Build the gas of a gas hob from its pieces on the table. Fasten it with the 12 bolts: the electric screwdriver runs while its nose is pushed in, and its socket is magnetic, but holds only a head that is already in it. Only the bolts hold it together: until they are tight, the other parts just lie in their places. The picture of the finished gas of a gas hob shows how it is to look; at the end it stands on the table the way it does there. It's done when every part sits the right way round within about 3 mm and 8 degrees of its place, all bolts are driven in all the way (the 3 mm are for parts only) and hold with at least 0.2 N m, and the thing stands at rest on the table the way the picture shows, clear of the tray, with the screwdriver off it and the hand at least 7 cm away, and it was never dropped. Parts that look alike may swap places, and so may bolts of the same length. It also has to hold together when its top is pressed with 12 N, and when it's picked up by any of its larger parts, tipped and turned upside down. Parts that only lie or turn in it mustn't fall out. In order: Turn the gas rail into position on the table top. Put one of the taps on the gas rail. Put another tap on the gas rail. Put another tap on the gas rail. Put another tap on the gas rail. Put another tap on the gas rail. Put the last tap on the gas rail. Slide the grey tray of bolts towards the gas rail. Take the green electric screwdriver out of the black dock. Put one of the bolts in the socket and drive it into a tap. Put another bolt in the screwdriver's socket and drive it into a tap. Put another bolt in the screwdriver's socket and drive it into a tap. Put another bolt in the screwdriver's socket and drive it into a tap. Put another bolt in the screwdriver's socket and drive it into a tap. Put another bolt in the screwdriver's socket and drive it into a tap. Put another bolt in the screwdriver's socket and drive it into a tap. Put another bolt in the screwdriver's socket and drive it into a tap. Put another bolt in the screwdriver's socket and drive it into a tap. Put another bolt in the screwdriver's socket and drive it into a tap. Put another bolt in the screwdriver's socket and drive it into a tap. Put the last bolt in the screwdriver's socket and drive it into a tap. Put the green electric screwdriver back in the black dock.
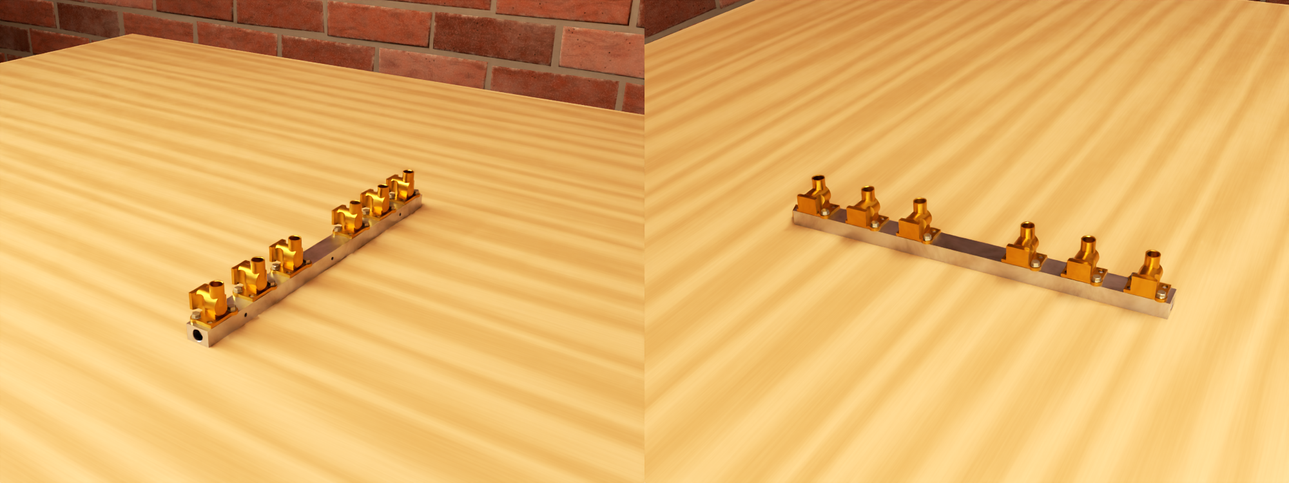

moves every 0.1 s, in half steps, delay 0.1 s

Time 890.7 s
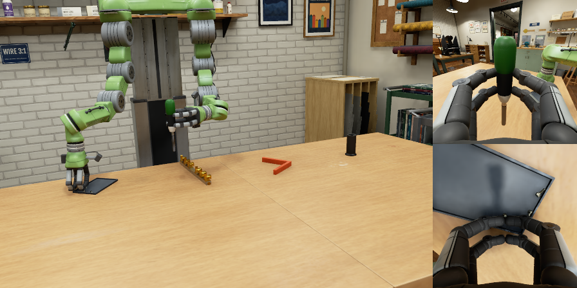C515 R370620575495600499507499400000t519493629i518507629m482507631r482493631e386550652 L458561586434499424424501566021t519518645i518481645m482481645r482518645e486556709

R500508504502500501500t500501499i500496498m500495496r500505496 Li499543473m499543473r499456471
R500500504 Li499543473m499543473r499456471
R500490506t500502500m500494497r500506497 Li499543473m499543473r499456471
R500480504t500503499i500495498m500493497r500506497 Li499543473m499543473r499456471
R501474503t500504498i500494497m500493496r500507496 Li499543473m499543473r499456471
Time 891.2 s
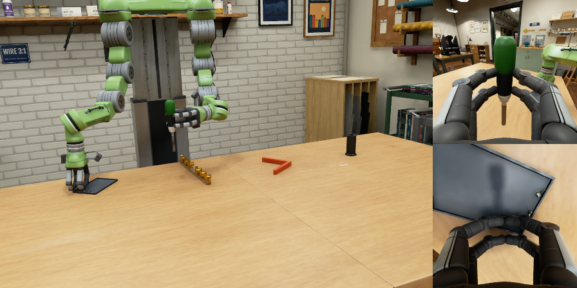C515 R370620575495600500507500400000t519492630i518506629m482506630r482494630e386550652 L458562586434499424424501566021t519518645i518481645m482481645r482518645e486556709

R503476503t500505497i500493496m500492495r500508495 Li499543473m499543473r499456471
R504482501 Li499543473m499543473r499456471
R502490501 Li499543473m499543473r499456471
Li499543473m499543473r499456471
Li499543473m499543473r499456471
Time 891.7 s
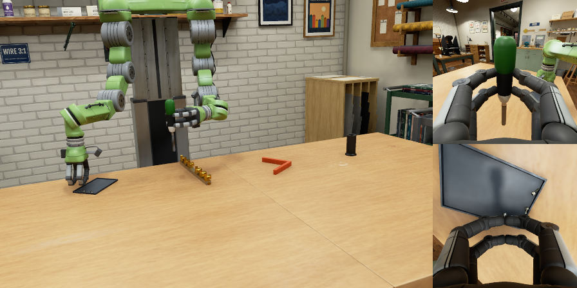C515 R370615575494600499507500400000t519493630i518506630m482506630r482494630e387549652 L458561586434499424424501566021t519518645i518481645m482481645r482518645e486556709

Li499543473m499543473r499456471
Li499543473m499543473r499456471
Li499543473m499543473r499456471
Li499543473m499543473r499456471
Li499543473m499543473r499456471
Li499543473m499543473r499456471
R502492501 Li499543473m499543473r499456471
R504480501499500497500 Li499543473m499543473r499456471
R514474503497502492500 Li499543473m499543473r499456471
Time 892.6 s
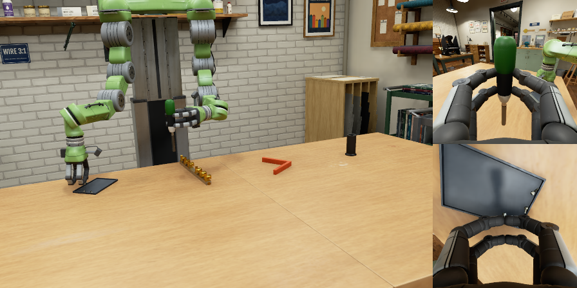C515 R370614575494600499508500400000t519493630i518506630m482506630r482494630e387549652 L458561586434499424424501566021t519518645i518481645m482481645r482518645e486556709

R531478508495504481500 Li499543473m499543473r499456471
R547486512494506472500 Li499543473m499543473r499456471
R556490511492508465500 Li499543473m499543473r499456471
R560492511491508462500 Li499543473m499543473r499456471
R561494513491508462500 Li499543473m499543473r499456471
